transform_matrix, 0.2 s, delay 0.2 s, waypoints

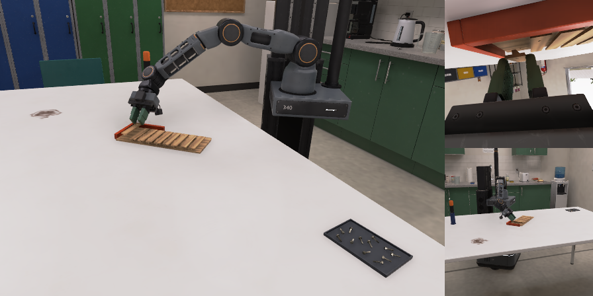R 349 -607 52, 73 -15 -67, 20 98 0, 22. Base. Camera 1481 -216 469, -91 -6 -41, -8 100 3
matrix: -0.653 0.199 0.731 0.349 0.131 0.980 -0.150 -0.607 -0.746 -0.002 -0.666 0.052; gripper: 0.022
base: 0.000 0.000 0.000

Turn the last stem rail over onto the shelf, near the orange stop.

matrix: -0.656 0.199 0.728 0.349 0.133 0.980 -0.148 -0.606 -0.743 -0.001 -0.669 0.050; gripper: 0.020
base: 0.000 0.000 -0.001
